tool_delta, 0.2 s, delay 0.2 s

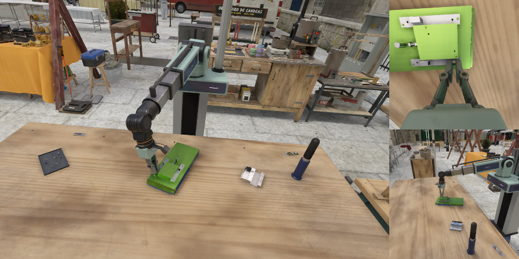R -124 635 593, 23 97 -10, -39 0 -92, 6. Base. Camera 686, 4 57 82, 100 -8 0

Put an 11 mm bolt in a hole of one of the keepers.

R501500496500500500515
